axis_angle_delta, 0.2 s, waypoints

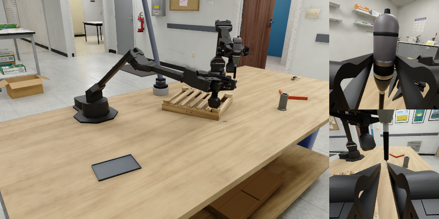R 509 -4 201, -18 98 -10, 98 18 3, 12. L 508 39 325, 72 -68 10, -68 -73 -2, 35. Camera 1199 -961 512, -71 59 -37, 64 77 0

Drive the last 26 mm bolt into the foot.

right position: -0.9 -1.7 -0.4; rotation: -0.99 -0.09 -0.08 4.5
left position: -0.4 -1.1 -1.0; rotation: -0.38 -0.21 -0.90 1.1; gripper: 2.5
